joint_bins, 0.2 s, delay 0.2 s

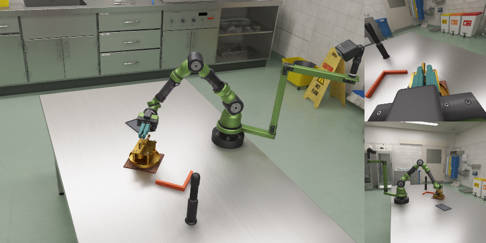R joints 54 38 -14 112 -52 -95 59, 366 -320 144, 96 18 -23, 19 -98 4, 8. Camera 1715 333 1079, -82 -28 -50, -36 93 7

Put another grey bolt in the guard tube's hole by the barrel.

128 131 129 128 129 128 125 17
